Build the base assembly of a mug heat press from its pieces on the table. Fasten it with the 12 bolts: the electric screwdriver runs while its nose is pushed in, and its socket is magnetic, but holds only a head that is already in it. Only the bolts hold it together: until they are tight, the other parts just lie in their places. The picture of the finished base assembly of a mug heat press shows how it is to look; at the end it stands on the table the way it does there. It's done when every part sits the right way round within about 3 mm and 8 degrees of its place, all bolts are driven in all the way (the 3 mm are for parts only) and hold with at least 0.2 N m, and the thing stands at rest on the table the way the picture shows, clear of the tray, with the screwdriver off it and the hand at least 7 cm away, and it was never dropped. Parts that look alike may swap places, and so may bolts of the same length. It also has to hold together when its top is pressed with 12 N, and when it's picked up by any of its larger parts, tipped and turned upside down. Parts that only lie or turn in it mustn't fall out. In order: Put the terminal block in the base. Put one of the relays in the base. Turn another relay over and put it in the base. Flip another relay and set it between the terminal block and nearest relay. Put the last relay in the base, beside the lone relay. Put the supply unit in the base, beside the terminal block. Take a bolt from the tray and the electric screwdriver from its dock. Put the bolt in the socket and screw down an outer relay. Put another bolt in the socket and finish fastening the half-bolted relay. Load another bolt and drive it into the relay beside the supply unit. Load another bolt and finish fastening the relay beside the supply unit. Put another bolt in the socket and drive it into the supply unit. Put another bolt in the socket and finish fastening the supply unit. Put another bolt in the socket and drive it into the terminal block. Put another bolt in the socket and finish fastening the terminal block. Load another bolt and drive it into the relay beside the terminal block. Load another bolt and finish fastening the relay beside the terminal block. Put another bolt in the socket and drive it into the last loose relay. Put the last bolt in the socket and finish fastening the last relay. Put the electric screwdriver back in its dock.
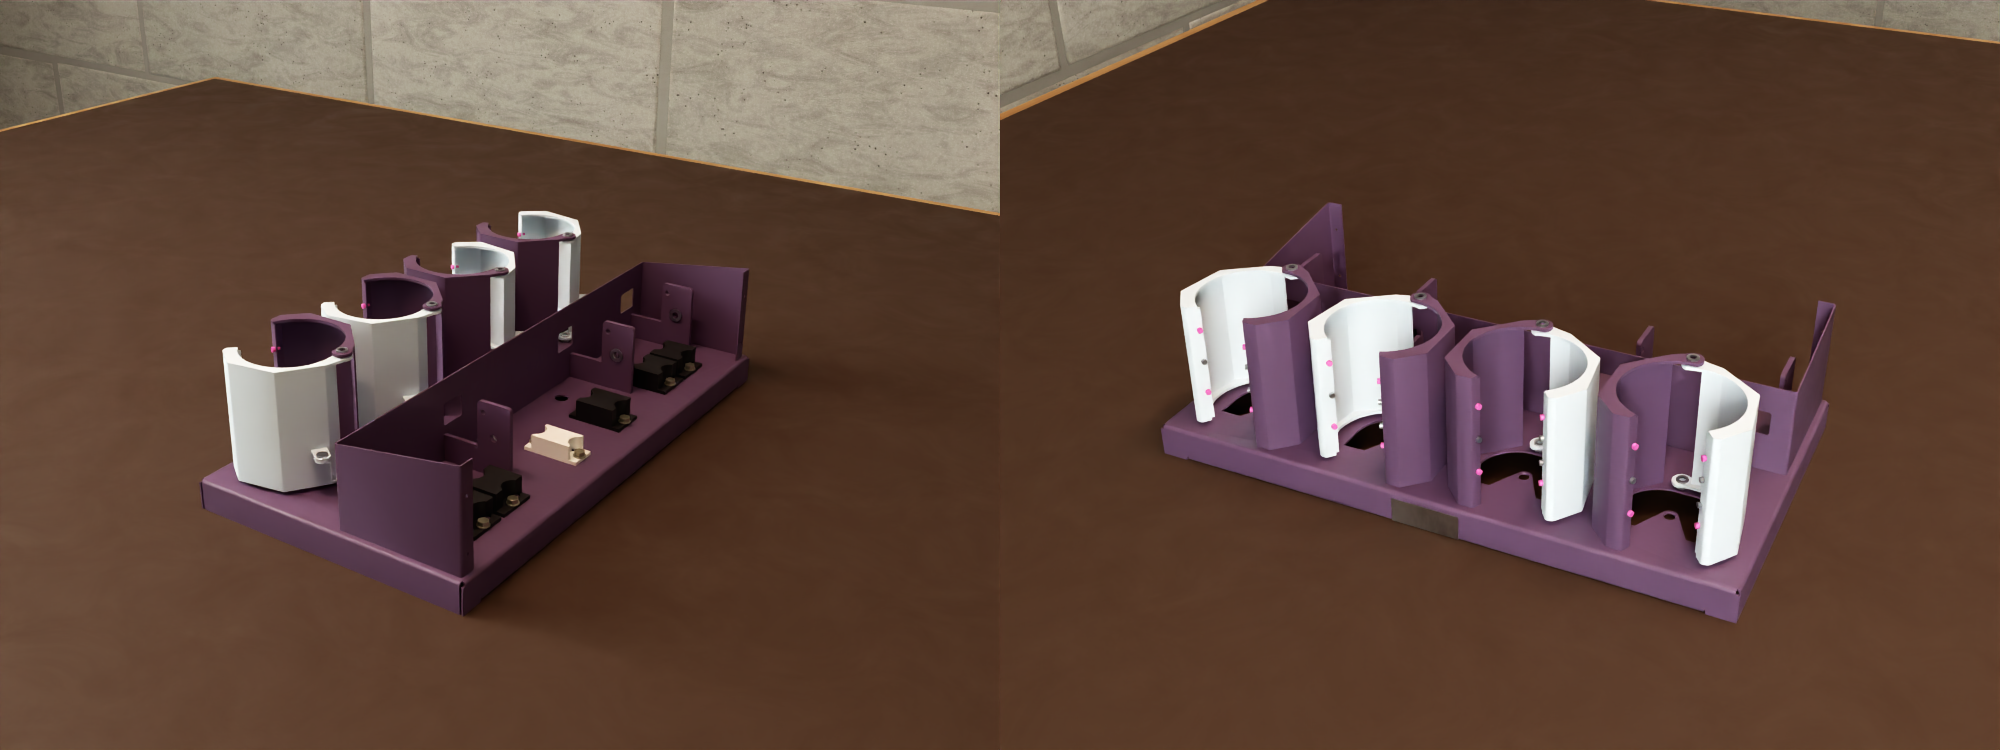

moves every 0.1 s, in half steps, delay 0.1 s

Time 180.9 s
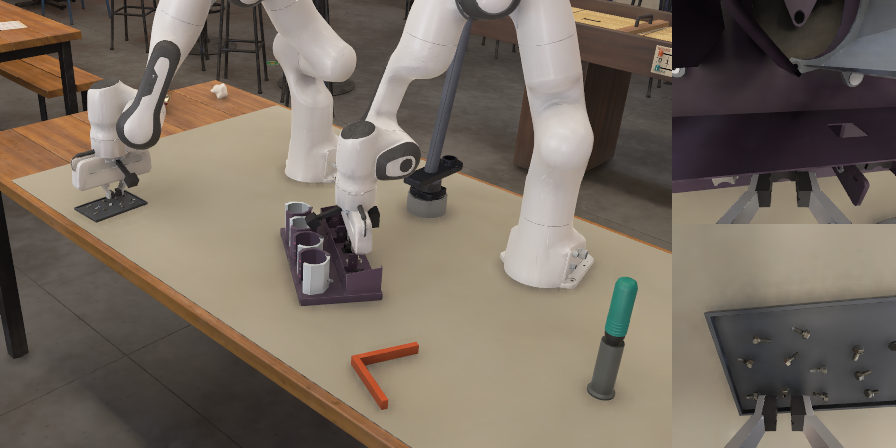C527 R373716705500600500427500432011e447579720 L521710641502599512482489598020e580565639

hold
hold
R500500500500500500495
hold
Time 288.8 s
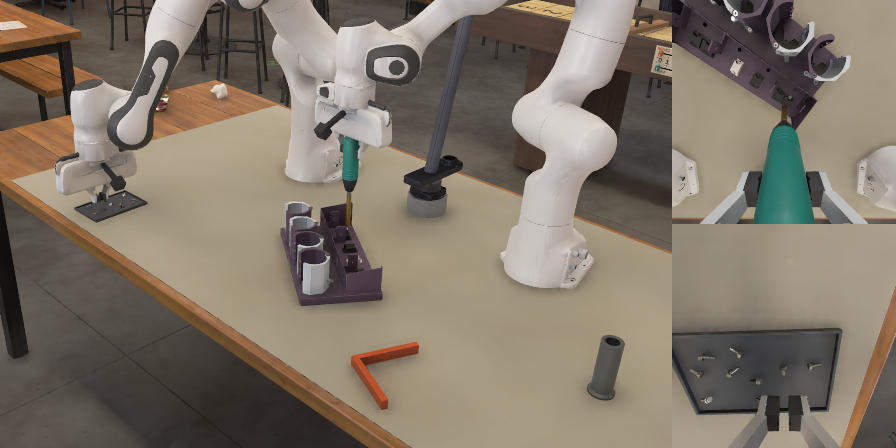C527 R367712691499600500430499428007e447581717 L518664662500600500428500570036e620553645

hold
hold
hold
hold
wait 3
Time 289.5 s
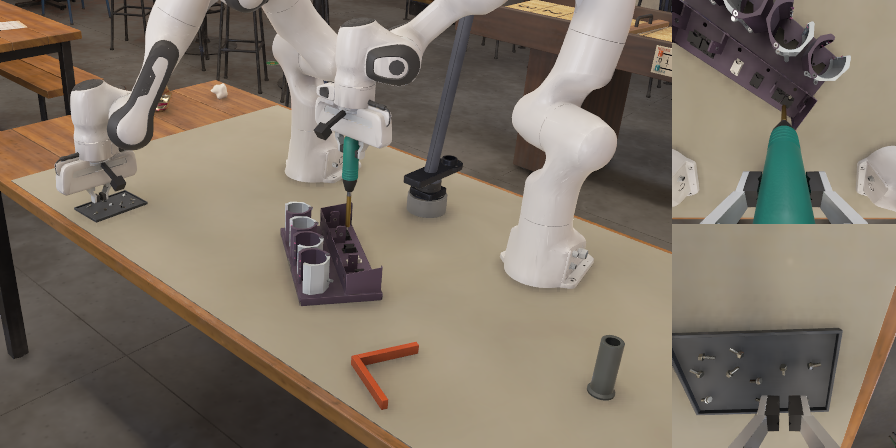C527 R367712691499600500430499428007e447581717 L518664662500600500428500570036e620553645

hold
hold
hold
hold
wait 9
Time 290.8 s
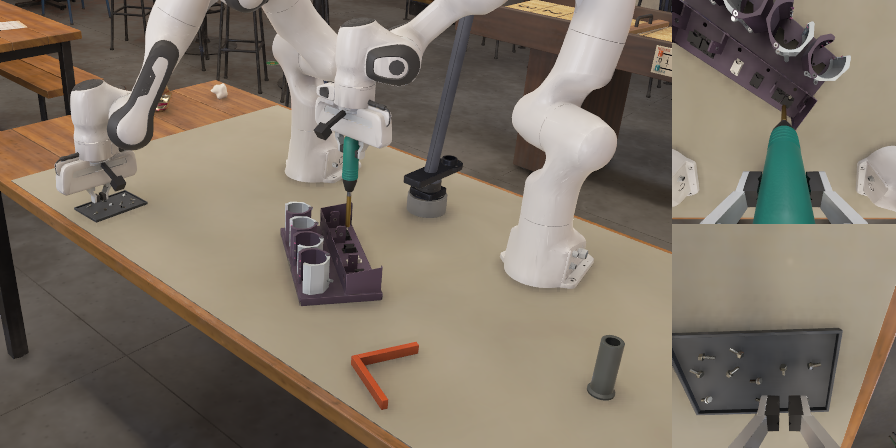C527 R367712691499600500430499428007e447581717 L518664662500600500428500570036e620553645

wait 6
R500502500
R503508498 L501500502
R507514496 L500502504
R507516496 L499504503
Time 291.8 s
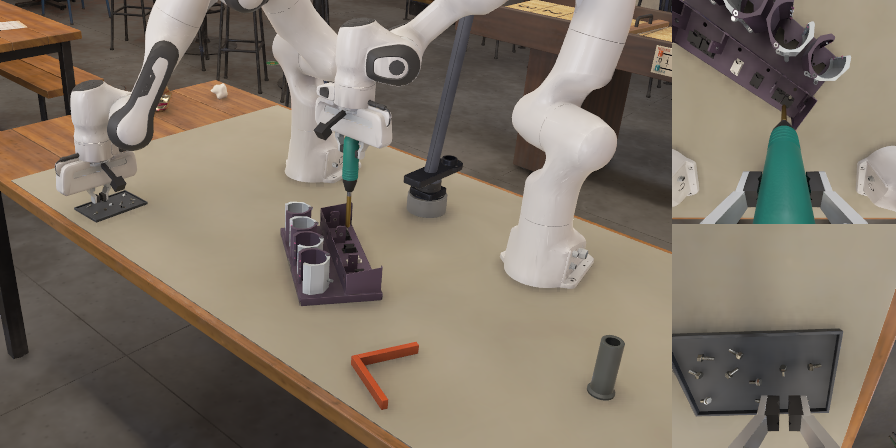C527 R367712691499600500430499428007e447581717 L518664662500600500428500570036e620553645

R503514498 L500502500
R499510498 L500502500
R499506498 L501504502
R500504500 L501504502
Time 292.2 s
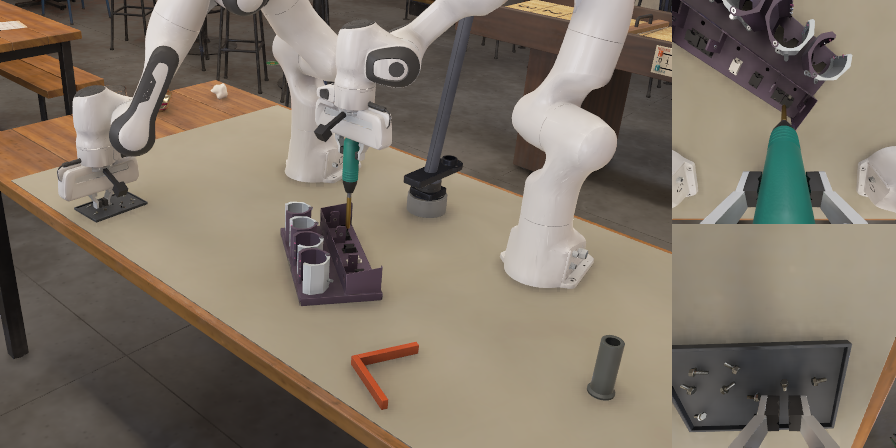C527 R368715690499600500430499428007e446583716 L518665662500600500428500570036e619553645

R500506500 L500502500
R498506501
R500506500 L500504500
hold
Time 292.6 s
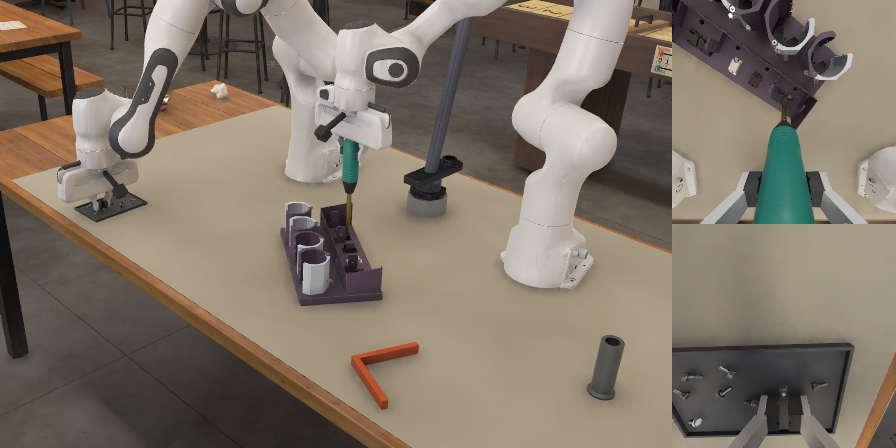C527 R368716690499600500430499428007e445584716 L518665662500600500428500570036e618553644

hold
hold
R499500498500500500493
hold
R500500500
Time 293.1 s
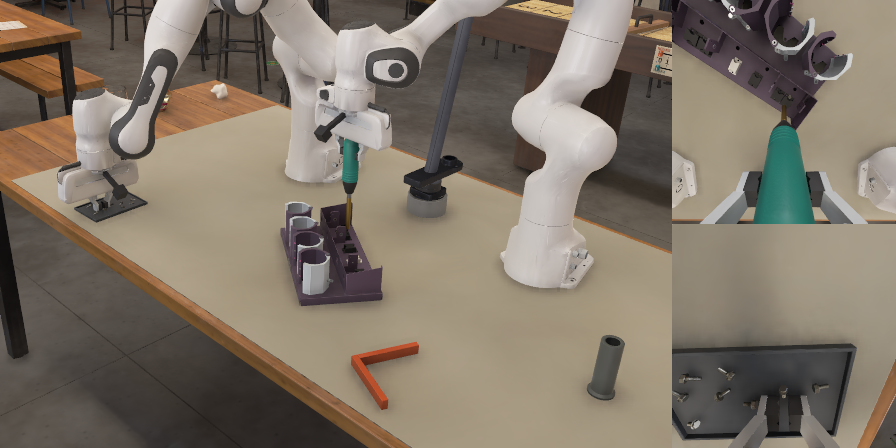C527 R368717690499600500430499428007e445584715 L518665662500600500428500570036e618553644

hold
hold
hold
R500496500 L500496500502500499500
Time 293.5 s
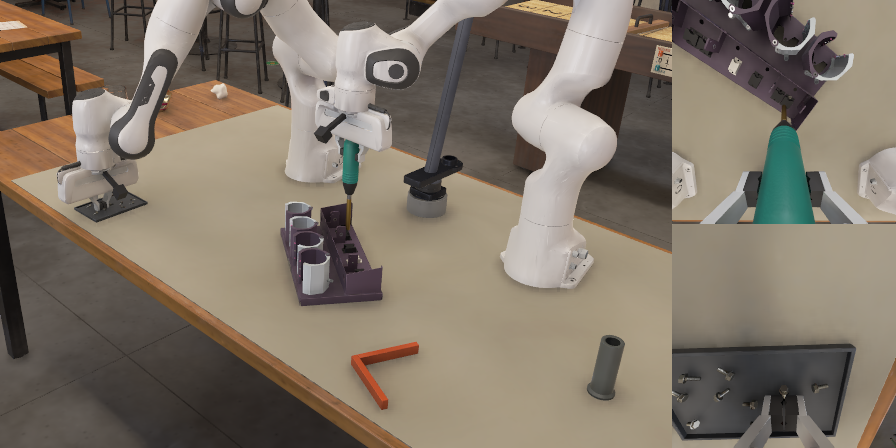C527 R368717690499600500430499428002e445584716 L518666662500600499428500570036e618553644

R500490500
R500484500
R500482500
R500486500
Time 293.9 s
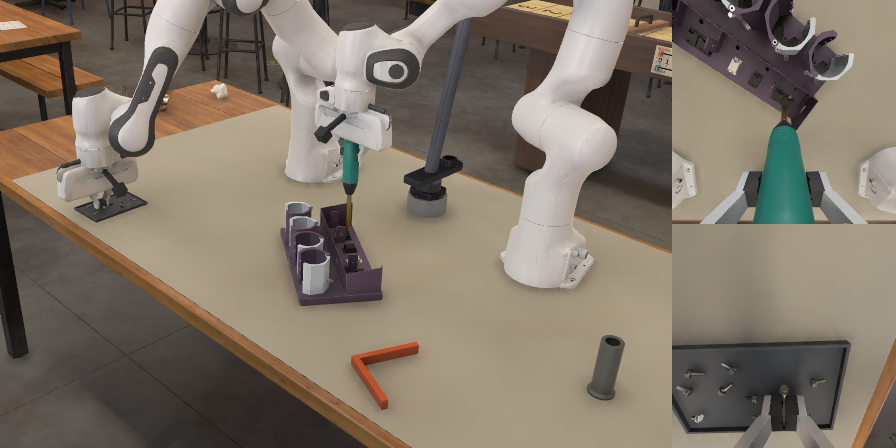C527 R368714690499600500430499428002e447582716 L518666662500600500428500570036e618553644

hold
L498498501502500499500
hold
hold
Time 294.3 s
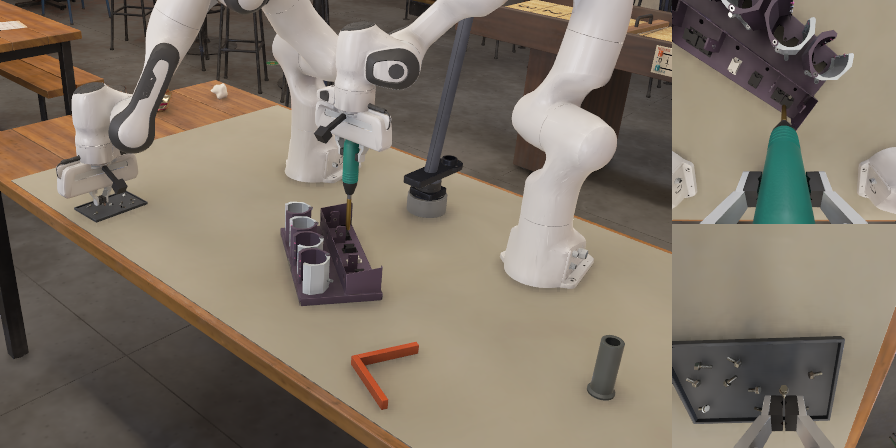C527 R368713690499600500430499428002e447582716 L518666662500600500428500570036e618553644

hold
hold
hold
hold
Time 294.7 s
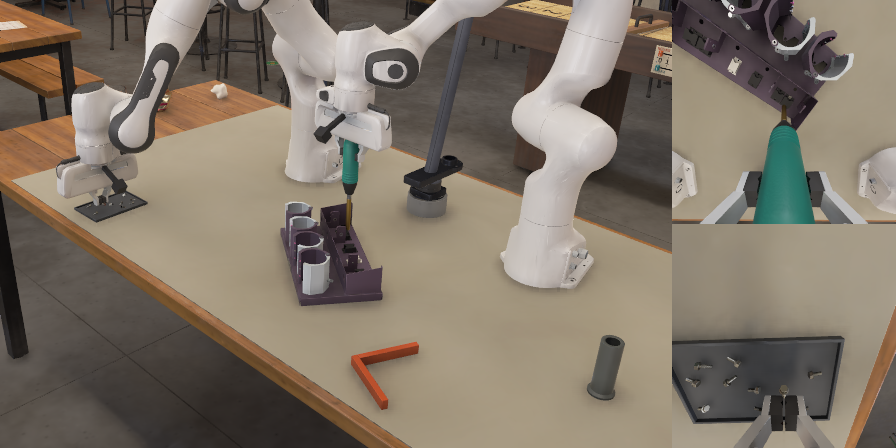C527 R368713690499600500430499428002e447582716 L518666662500600500428500570036e618553644

hold
hold
hold
hold
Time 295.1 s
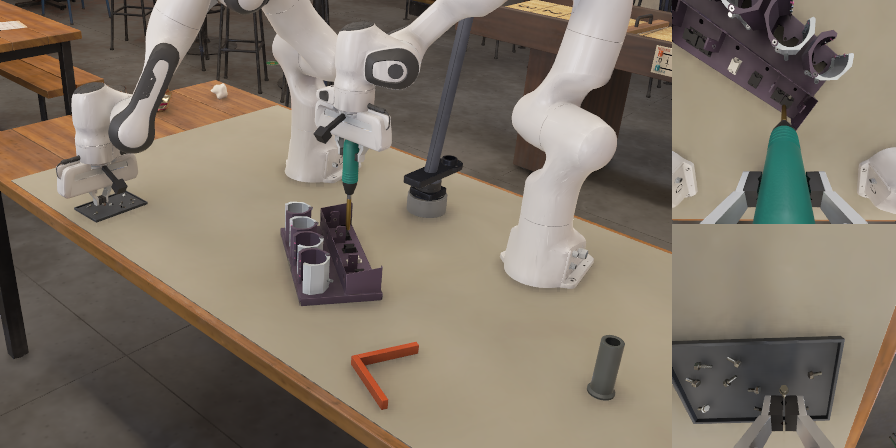C527 R368713690499600500430499428002e447582716 L518666662500600500428500570036e618553644

R500496500 L500500500
R502484499499500498500 L500504500
R512470497492500495500 L502508499
R539458490486502490500 L503510501
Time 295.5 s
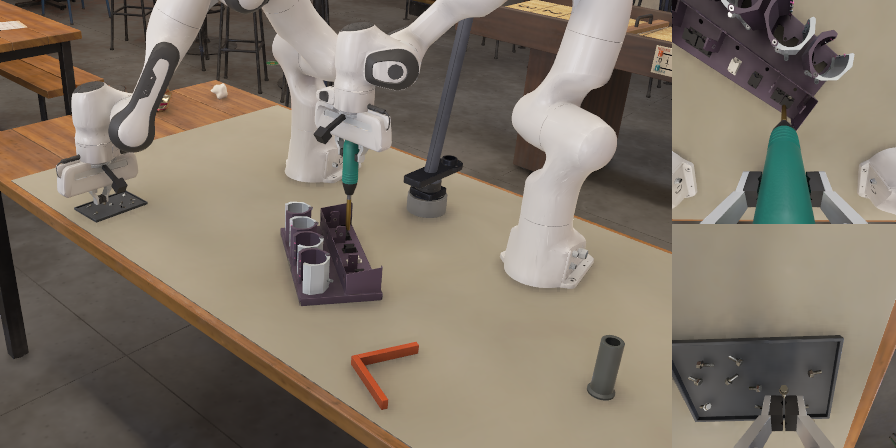C527 R368711690500600499430499428002e448579718 L518667662500600500428500570036e617553644

R566454485479504485500 L503510501
R585452478472504477500 L501510502
R592456478466506472500
R599464474461506468500
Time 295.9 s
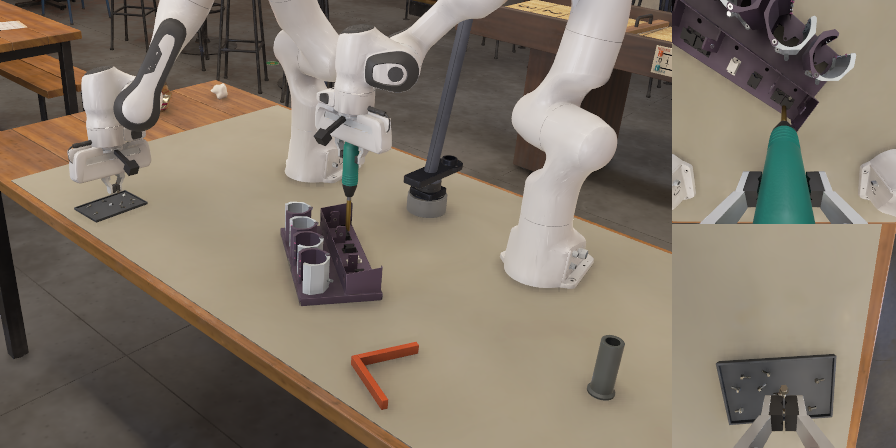C527 R380703687509598485428496430002e453571726 L518667662500600500428500570036e617553644

R604472474456506464500
R606478474454506460500
R606480474454506460500
R606478477454504460500
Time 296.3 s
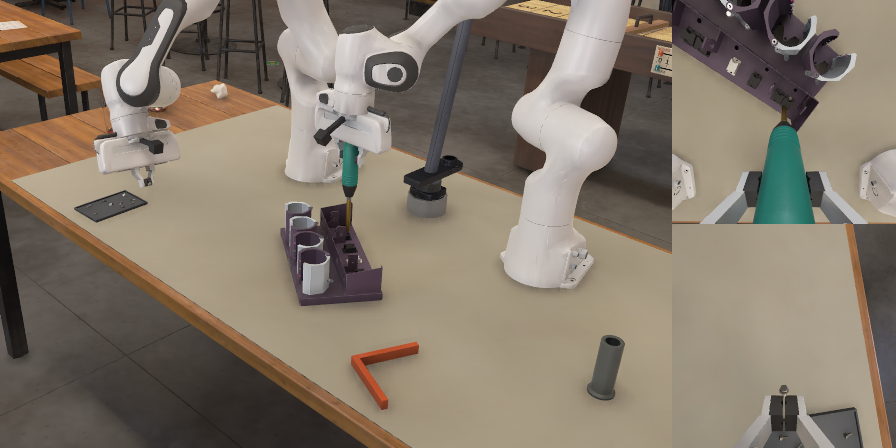C527 R402696682530585456424494435002e458565735 L518667662500600499428500570036e617553644

R602476482454504460500
R601476485456504459500
R603478484460502461500
R606478481462502465500
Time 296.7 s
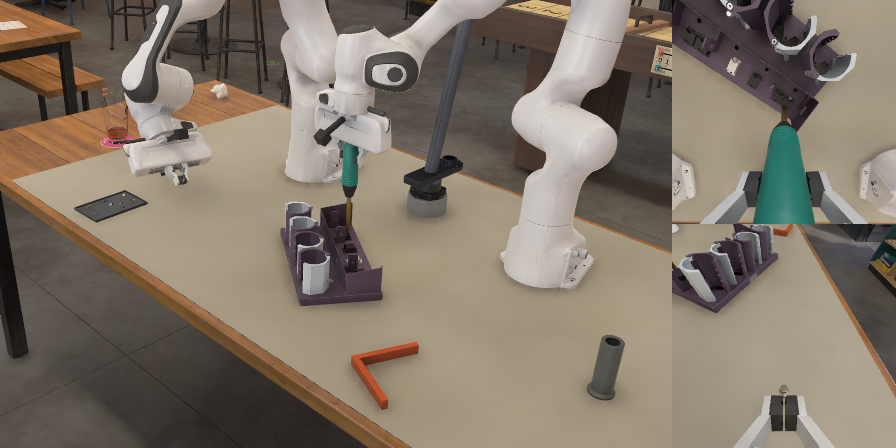C527 R424692678548556432420495440002e459563739 L518667662500600500428500570036e616553644

R604478478467502469500 L503508501
R601482473474500474500
R589488469481500481500
R574498459 L501506502
